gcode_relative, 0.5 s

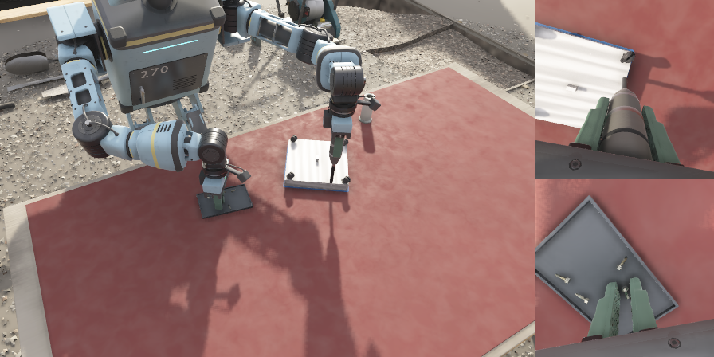R 576 -39 16, 1 0 -100, 80 -60 1, 14. L 668 282 164, 1 0 -100, 85 -53 0, 36. Base. Camera 1362 -310 909, -63 34 -70, 47 88 1

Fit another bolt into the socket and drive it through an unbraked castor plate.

T1 G91 G1 X-7.2 Y-10.0 Z10.4
T2 G91 G1 X0.0 Y0.0 Z0.0 A0.0 B0.0 C0.0 S0.7
